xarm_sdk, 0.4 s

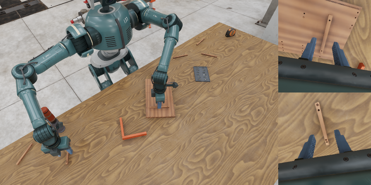R 420 -577 44, 0 0 -100, 47 88 0, 47. L 507 -26 56, -1 -1 -100, 78 -63 0, 40. Base. Camera 926 -431 851, -54 35 -76, 62 78 -7
right.set_servo_cartesian([419.8, -577.1, 43.6, -179.9, 0.2, 152.2])
right.set_gripper_position(363)
left.set_servo_cartesian([506.9, -25.6, 56.1, -180.0, 0.4, 51.1])
left.set_gripper_position(312)
base.move(0.0, 0.0, 0.0)

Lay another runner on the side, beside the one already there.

right.set_servo_cartesian([427.5, -581.4, 32.3, -179.9, 0.2, 152.2])
right.set_gripper_position(189)
base.move(-0.1, 0.0, 0.0)
